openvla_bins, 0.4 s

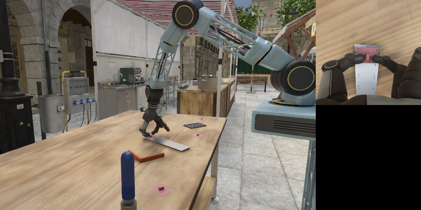R -46 183 1295, -9 94 34, 72 -17 67, 19, tips 0 -22 158, 30 124 157, 0 20 161, -30 124 157. Base. Camera 1177, 0 -99 -16

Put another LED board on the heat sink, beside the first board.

131 120 127 128 131 128 32 128 128 128 128 128 128 128 128 128 128 128 128 128 128 128
